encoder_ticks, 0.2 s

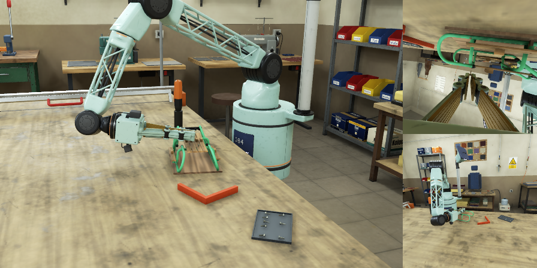R joints 2 61 92 40 104 16, 624 191 117, -75 66 -12, -66 -75 -2, 6. Torso joints 9. Base. Camera 1497 1235 547, -64 -71 -30, -75 66 1
2075,2740,3094,2506,3230,2230,6,9,0,0,2048

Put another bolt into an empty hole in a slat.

2074,2745,3091,2505,3229,2229,0,9,0,0,2048
